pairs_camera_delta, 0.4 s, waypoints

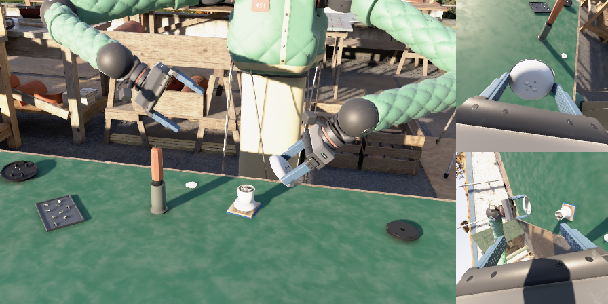R -102 -106 1084, 83 56 9, -53 72 45, 110. L 143 38 1077, -72 56 40, 6 -53 85, 88. Base. Camera 668, 3 -91 -42

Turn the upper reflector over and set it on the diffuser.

R: position x=+75 y=+9 z=-43 rotation rx=-5.1 ry=+11.6 rz=-25.2 | L: position x=-62 y=-78 z=-32 rotation rx=-0.8 ry=-9.2 rz=+27.1 grip=-10 | base forward=+0 left=+0 turn_left=+0.0
